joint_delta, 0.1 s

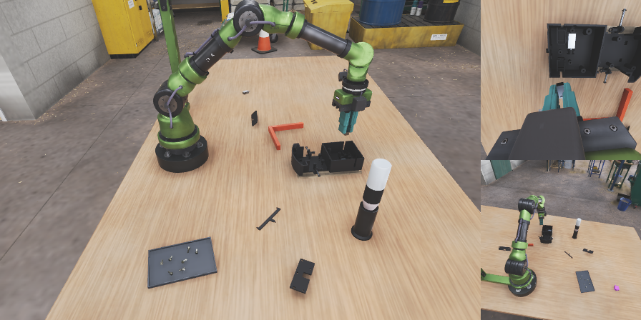R joints 1 43 3 72 -24 78 52, 522 9 97, -2 -1 -100, -95 -32 2, 12. Camera 260 -793 579, -7 80 -60, 100 5 -5

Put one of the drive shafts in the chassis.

R514509474496519492563488
